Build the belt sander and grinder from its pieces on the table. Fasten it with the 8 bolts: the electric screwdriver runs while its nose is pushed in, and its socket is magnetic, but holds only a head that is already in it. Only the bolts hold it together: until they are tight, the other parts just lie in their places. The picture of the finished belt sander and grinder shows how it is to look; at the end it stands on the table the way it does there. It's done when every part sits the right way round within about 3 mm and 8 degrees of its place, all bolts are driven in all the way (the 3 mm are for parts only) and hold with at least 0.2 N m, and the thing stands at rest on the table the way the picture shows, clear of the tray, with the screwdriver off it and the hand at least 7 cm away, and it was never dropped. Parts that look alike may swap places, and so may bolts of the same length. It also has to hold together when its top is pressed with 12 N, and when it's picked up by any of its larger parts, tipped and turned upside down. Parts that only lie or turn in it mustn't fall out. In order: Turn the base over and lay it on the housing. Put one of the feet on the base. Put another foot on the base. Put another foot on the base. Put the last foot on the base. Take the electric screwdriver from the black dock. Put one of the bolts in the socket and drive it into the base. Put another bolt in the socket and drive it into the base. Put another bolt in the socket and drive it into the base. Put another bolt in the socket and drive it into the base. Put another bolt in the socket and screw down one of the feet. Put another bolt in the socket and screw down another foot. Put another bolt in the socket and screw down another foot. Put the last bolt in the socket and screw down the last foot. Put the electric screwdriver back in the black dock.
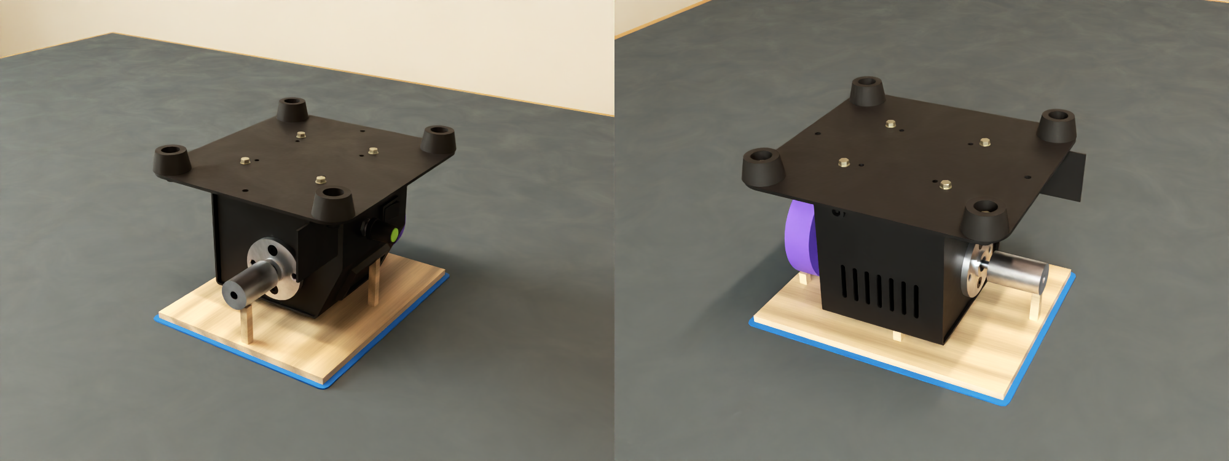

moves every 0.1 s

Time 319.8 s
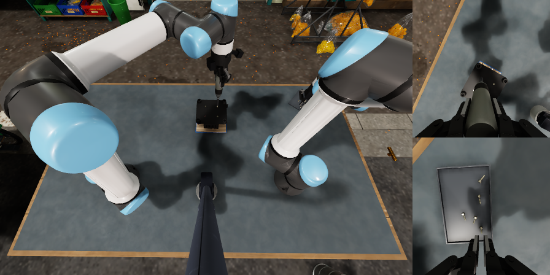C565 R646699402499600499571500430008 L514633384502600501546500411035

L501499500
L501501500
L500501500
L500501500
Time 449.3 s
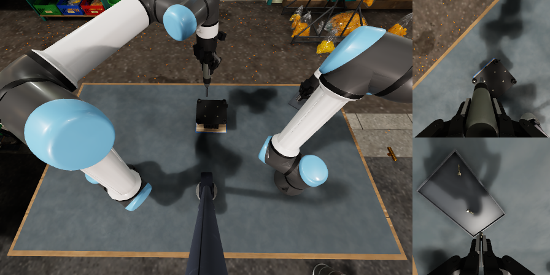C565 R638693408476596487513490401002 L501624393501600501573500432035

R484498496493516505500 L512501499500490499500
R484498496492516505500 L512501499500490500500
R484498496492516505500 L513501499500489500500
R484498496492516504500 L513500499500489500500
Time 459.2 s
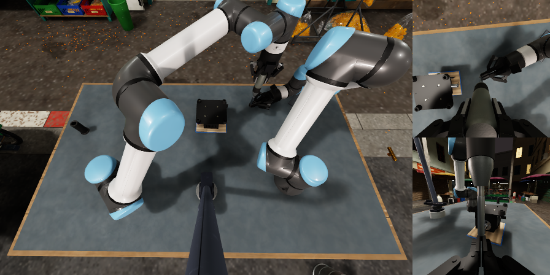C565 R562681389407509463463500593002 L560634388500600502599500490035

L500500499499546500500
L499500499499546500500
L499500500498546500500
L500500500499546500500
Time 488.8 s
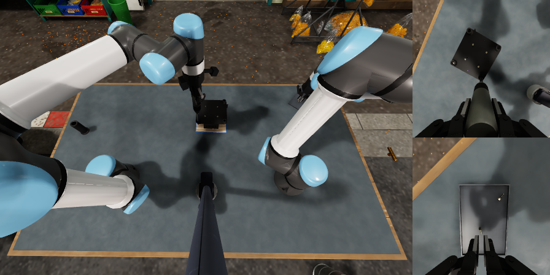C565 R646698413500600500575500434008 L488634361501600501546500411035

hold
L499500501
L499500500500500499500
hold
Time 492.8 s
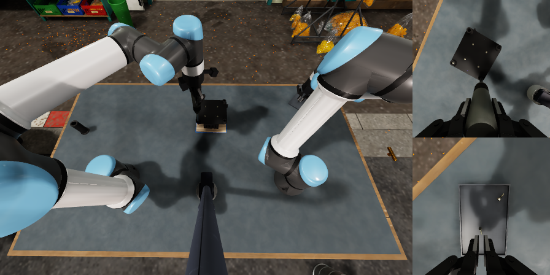C565 R646698413500600500575500434008 L488635361501600501546500411035

hold
hold
hold
L500503500
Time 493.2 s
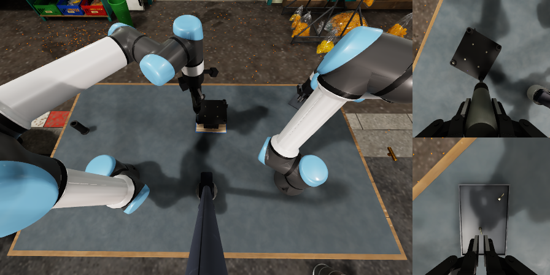C565 R646698413500600500575500434008 L488635361501600501546500411035

hold
hold
hold
hold
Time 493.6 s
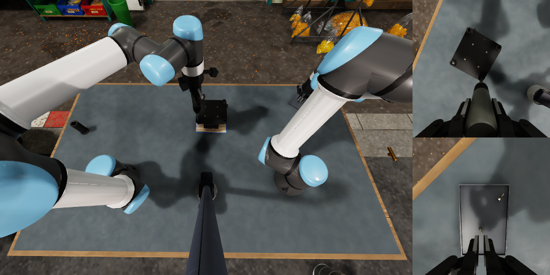C565 R646698413500600500575500434008 L488635362501600501546500411035

hold
hold
L500503500
hold
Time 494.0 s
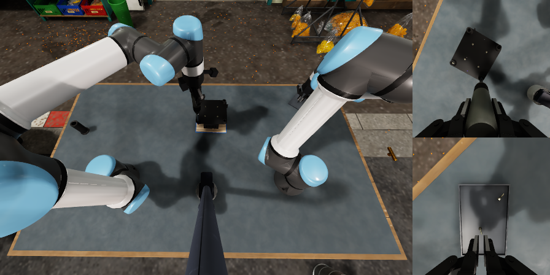C565 R646698413500600500575500434008 L488635362501600501546500411035

hold
hold
hold
hold
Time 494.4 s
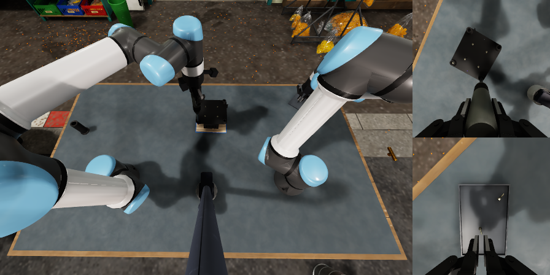C565 R646698413500600500575500434008 L488635362501600501546500411035

hold
L501503500
hold
hold
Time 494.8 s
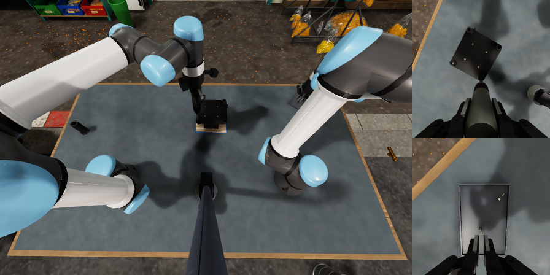C565 R646698413500600500575500434008 L488636362501600501546500411035

hold
hold
hold
L500503500
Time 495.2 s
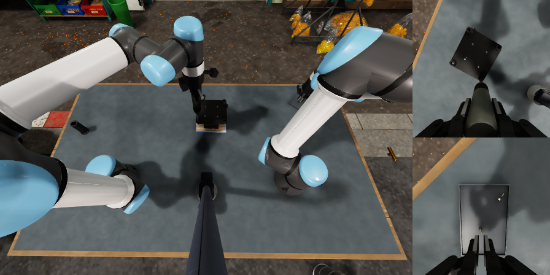C565 R646698413500600500575500434008 L488636362501600501546500411035

hold
L500502500
hold
hold
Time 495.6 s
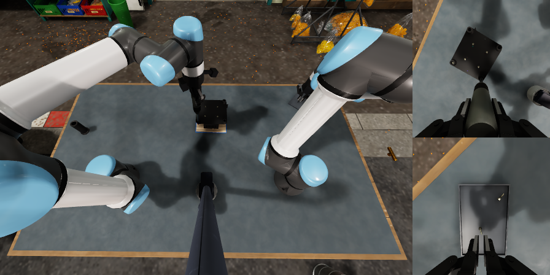C565 R646698413500600500575500434008 L488636362501600501547500412035

L500503500
hold
hold
hold
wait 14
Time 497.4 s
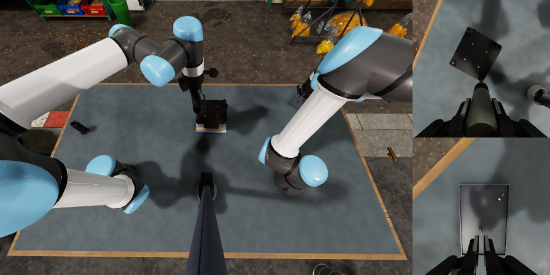C565 R646698413500600500575500434008 L488636362501600501546500411035

hold
hold
hold
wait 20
R500503500
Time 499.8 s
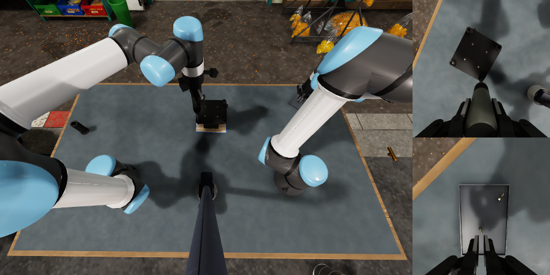C565 R646698413500600500575500434008 L488636362501600501546500411035

R500505500
R499506499
R499506499
R499506499
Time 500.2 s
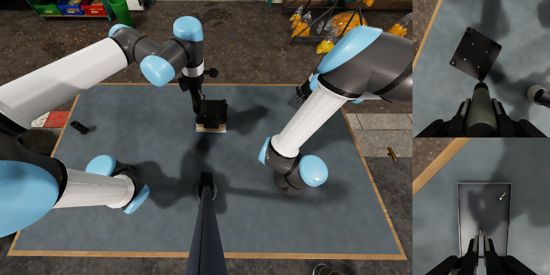C565 R645701413500600500575500434008 L488636362501600501546500411035

R499505500
R499504500
R500504500
R500503500
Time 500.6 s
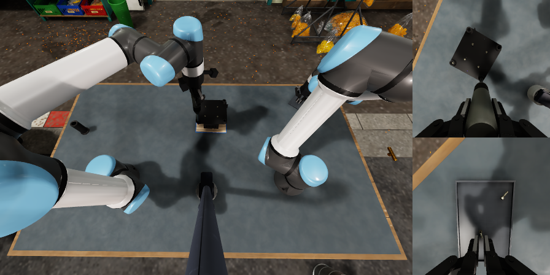C565 R645703412500600500575500434008 L488636362501600501546500411035

R500502500
R501502500
R501502500
R500502500
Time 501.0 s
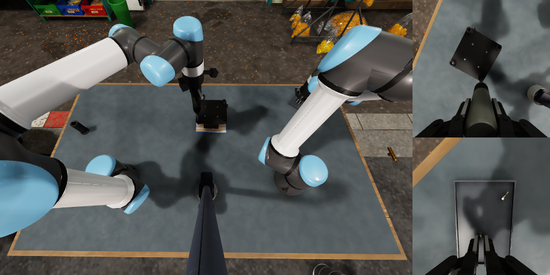C565 R645704412500600500575500434008 L488636362501600501546500411035

R500502500
R500500500 L500499500
hold
hold
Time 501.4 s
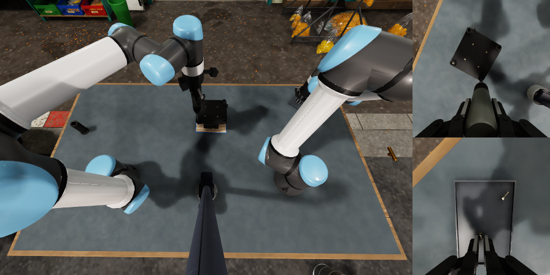C565 R645704412500600500575500434008 L488635362501600501546500411035

hold
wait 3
R500500500500500500495
L500499500
L500496500
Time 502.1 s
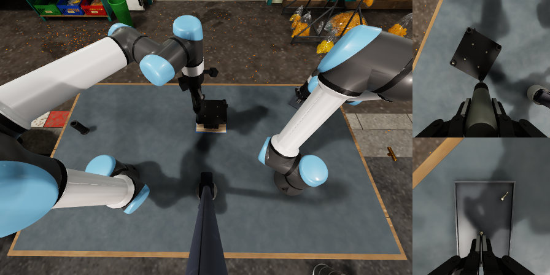C565 R645703413500600500575500434000 L488635362501600501546500411035

L500494500
L500491500
L500491500
L500492500
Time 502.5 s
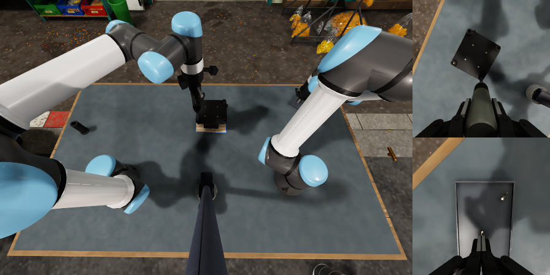C565 R645703413500600500575500434000 L488633361502600501546500411035

L500494500
hold
hold
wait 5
R500501500
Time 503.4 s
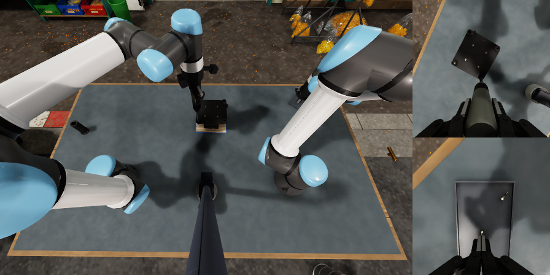C565 R645703413500600500575500434000 L488631361502600501546500411035

R501499500
hold
R500500500500500500509
hold
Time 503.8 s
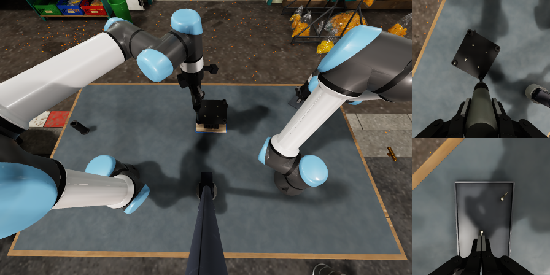C565 R645703413500600500575500434006 L488631361502600501546500411035

hold
hold
R500499500
R500495500
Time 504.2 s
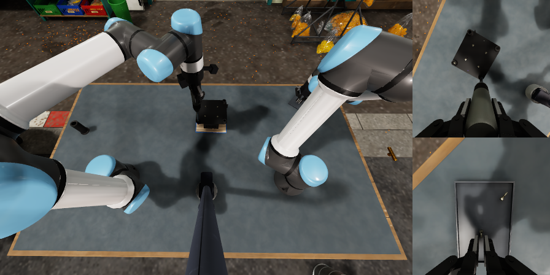C565 R645703412500600500575500434008 L488631361502600501546500411035

R500490500
R500489500
R500490500
hold
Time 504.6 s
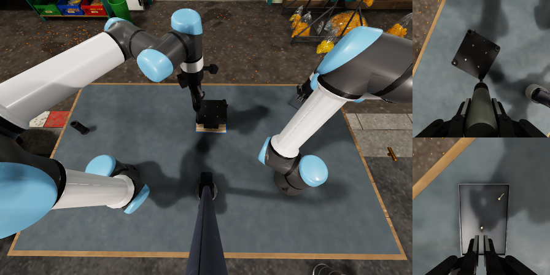C565 R645699413500600500575500434008 L488631361502600501546500411035

hold
R500500500
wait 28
R500501500
R500504501
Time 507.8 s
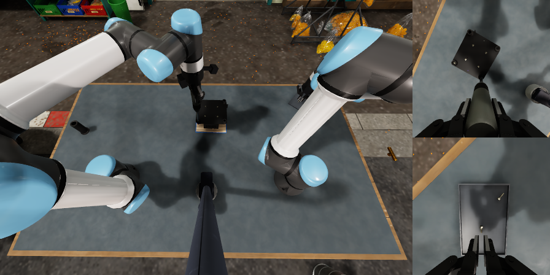C565 R645699413500600500575500434008 L488631361502600501546500411035

R500505501
R500505501
R500505500
R500506500
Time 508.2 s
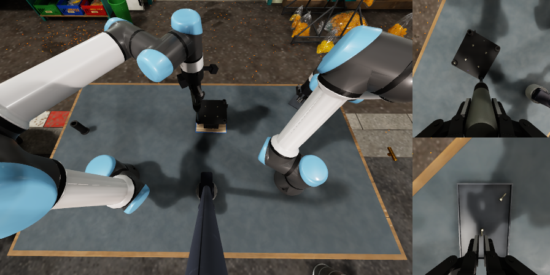C565 R645701413500600500575500434008 L488631361502600501546500411035

R501505500
R500505500
hold
R499502500
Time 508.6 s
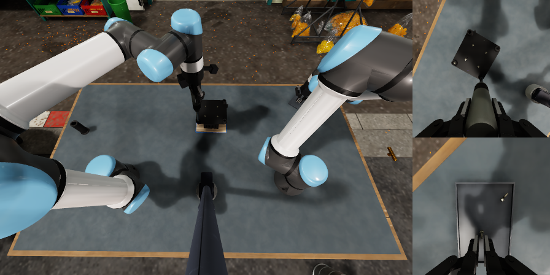C565 R645703413500600500575500434008 L488631361502600501546500411035

R500501500
R500502500
hold
R500501500
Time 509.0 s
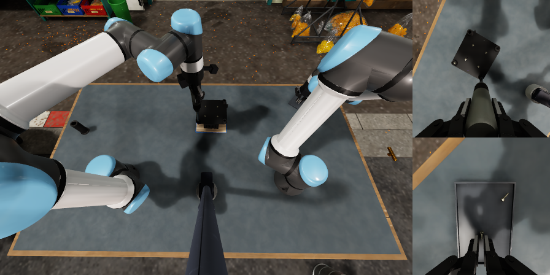C565 R645703413500600500575500434008 L488631361502600501546500411035

R501501500
hold
R500501500
R500501500
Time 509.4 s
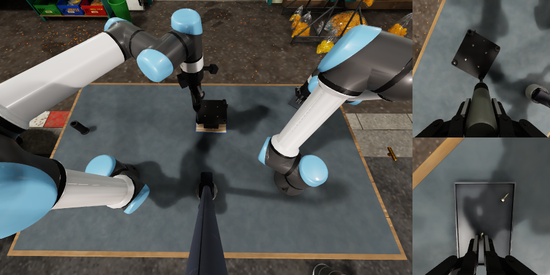C565 R646704413500600500575500434008 L488631361502600501546500411035

R500502500
R500500500
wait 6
R500500500500500500495
hold
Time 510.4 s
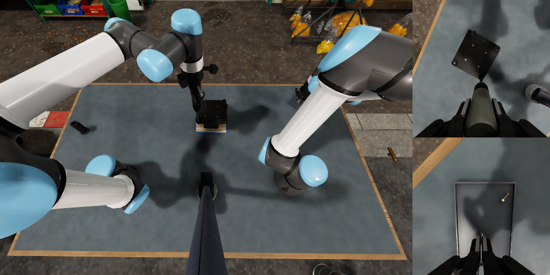C565 R646704413500600500575500434002 L488631361502600501546500411035

hold
hold
hold
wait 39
R500496500 L500497500
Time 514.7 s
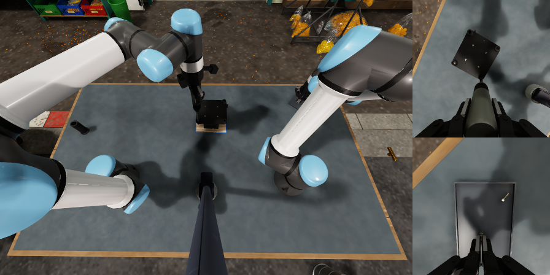C565 R646704413500600500575500434002 L488631361502600501546500411035

R500489500 L500492501
R498483499499503501500 L501488501
R493481497497508503500 L502488501500499500500
R488484496496513504500 L504490501500497500500
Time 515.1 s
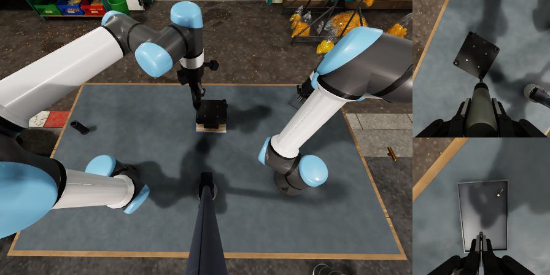C565 R644697412497600498570500428002 L489627362502600501547500412035

R486492496495516505500 L507490502500494500500
R486497496495517506500 L509491502500492500500
R486499496495517506500 L510492503500492500500
R486498496495517505500 L511495504500491500500
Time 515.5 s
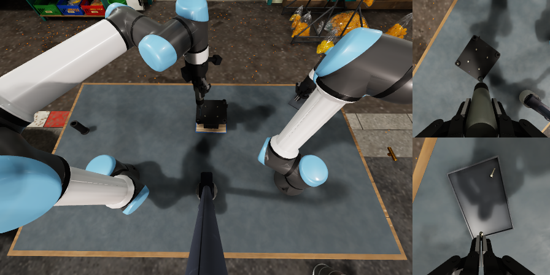C565 R637695410489599492549499413002 L493624363501600501557500418035

R486498497495517506500 L512498504500490500500
R487498497495517506500 L512500504500490500500
R487498495494517505500 L513500505500490499500
R487497495493517505500 L513501505499489499500
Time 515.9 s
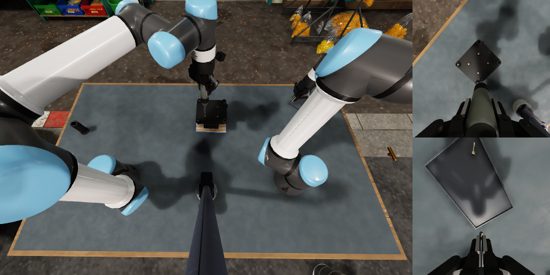C565 R632694409480597489528495404002 L497624365501600501568500427035

R486497496493517505500 L513501505500489500500
R486498496493516505500 L513500505500490500500
R486498497493516505500 L512500504500490500500
R486497497492516505500 L512500504500490500500
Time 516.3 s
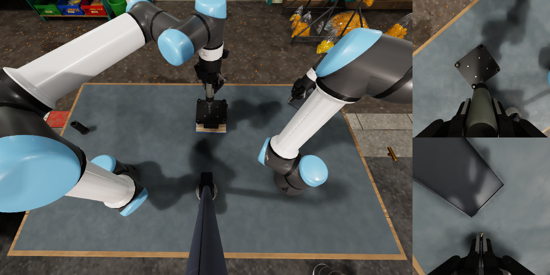C565 R625693407469594485501484401002 L504625367501600501580500440035

R486497496491516504500 L512500505500490500500
R486497495491516504500 L512500505500490499500
R485497496491516504500 L512500504500489499500
R486498497491515504500 L512500504500489500500
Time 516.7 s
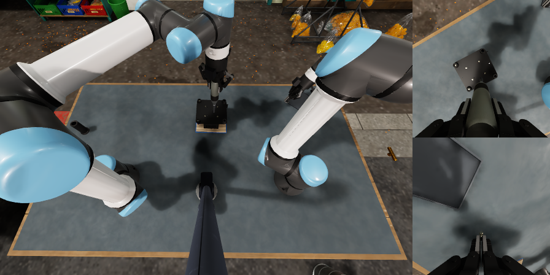C565 R619692405460589481479471407002 L509625369501600501589499454035

R486498496490515504500 L512500505500490500500
R486498496489515504500 L512500505500490500500
R485497496489515503500 L513499505500490500500
R485497496489515503500 L513500504500490500500
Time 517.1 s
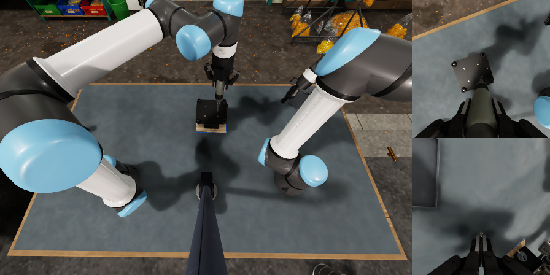C565 R612691403451584477461455420002 L514626371501600500595500468035

R486497496489514503500 L513500504500490499500
R487498496488514503500 L513501505500489499500
R487498496488514503500 L512500506500489500500
R486498497488513503500 L511501505500490500500
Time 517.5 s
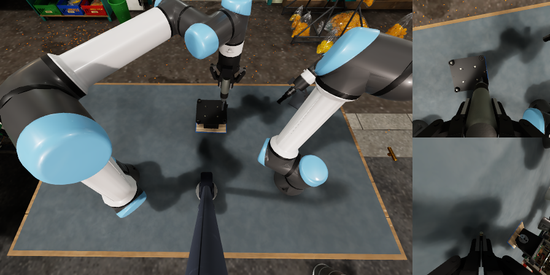C565 R607690402443578474447441439002 L520626373501600500599499483035

R486499496487513502500 L512500505500490500500
R486498496486513502500 L512500506500490500500
R487497496487513502500 L512499505501490500500
R487497497486513502500 L513500504500490500500
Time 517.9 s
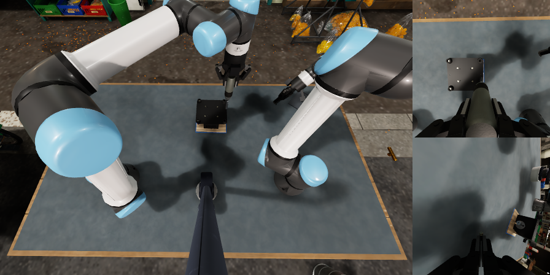C565 R601689400436572472440431460002 L524627375501600501600499497035

R487498497486512502500 L513500504500490500500
R486498496486511502500 L513501505500489499500
R486497496486511502500 L512500505500489499500
R486497496485511502500 L512501505500490500500
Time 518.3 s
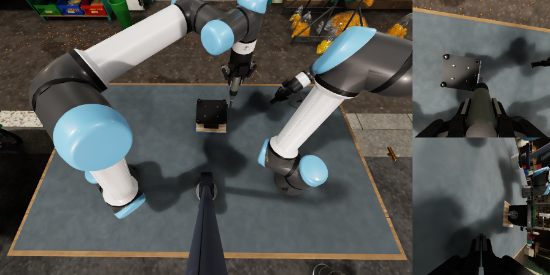C565 R594688398429563469437423491002 L531627377501600500599499515035

R486497496484511502500 L512501505500490500500
R486497496484510502500 L512501504500490500500
R487498496484510501500 L512501504500490500500
R487499495484509501500 L512500505501490500500
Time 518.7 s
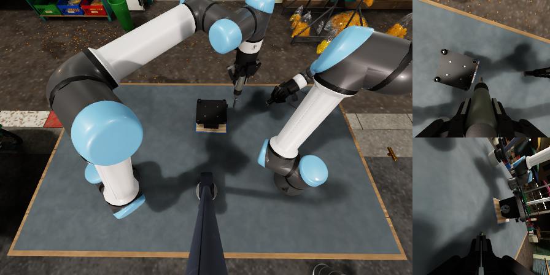C565 R588687397423554466439423519002 L536628379500600500595500530035

R486498495484509501500 L512499505500489500500
R486497495484509501500 L511498504500489499500
R485497496484509501500 L511499504500490500500
R485498496483508501500 L512499504500490500500
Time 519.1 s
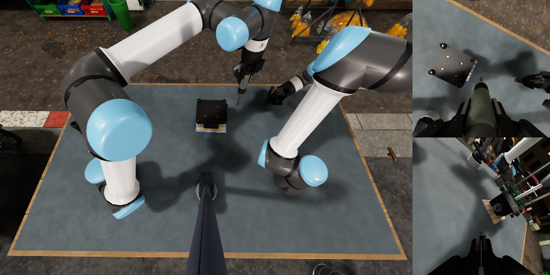C565 R582685395418544465443431545002 L541628381500600501589500545035

R486498496483507501500 L513501505500490500500
R487497496483507501500 L513501505500490500500
R487497496483507501500 L513501504500490500500
R487497496482506501500 L513500504500489499500
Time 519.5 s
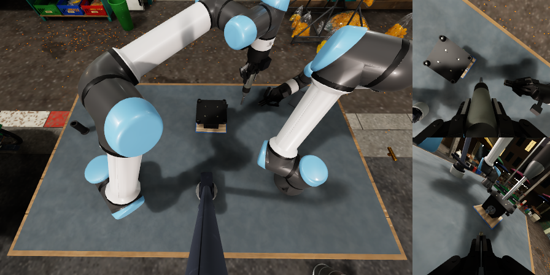C565 R576684393414534463450445567002 L547629383500600500581500558035

R487498496482505501500 L513500505500489499500
R487498496482505500500 L513500505500490500500
R486497496482505500500 L513500504500490500500
R486497496482505500500 L512500504501490500500
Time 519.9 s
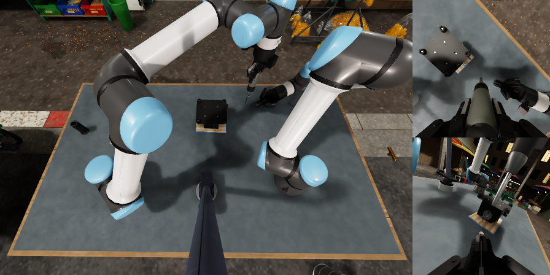C565 R570683391411524462455466583002 L552629385500600500571500571035

R487497496482504501500 L512500504501490500500
R488497496482504501500 L512499504500490500500
R488498496482504500500 L511500504500490500500
R488498496483504500500 L510501503500491500500
